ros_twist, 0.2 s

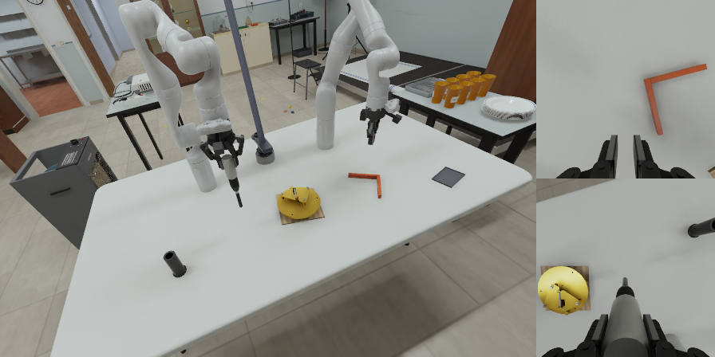R 399 -235 322, 0 -1 -100, -27 -96 1, 37. L 343 378 169, 1 0 -100, 61 -79 0, 17. Camera 1062 -295 749, -75 20 -63, 36 92 -14

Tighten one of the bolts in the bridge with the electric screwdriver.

right_twist: {linear: {x: -0.069, y: 0.210, z: -0.005}, angular: {x: 0.00, y: 0.00, z: 0.00}}
right_gripper: {position: 0.027}
left_twist: {linear: {x: 0.000, y: 0.000, z: 0.000}, angular: {x: 0.00, y: 0.00, z: 0.00}}
left_gripper: {position: 0.017}
